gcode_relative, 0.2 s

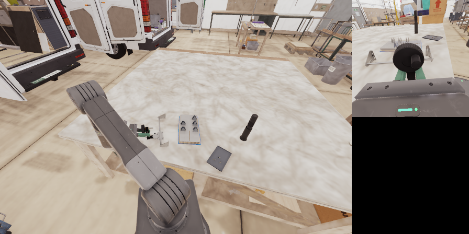R 494 93 71, 1 -97 -23, -100 -1 0, 22. Base. Camera -85 -9 735, 72 -10 -68, -13 -99 0

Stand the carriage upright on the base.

G91 G1 X0.1 Y-10.9 Z15.8 A4.2 B0.3 C-0.4 S0.3
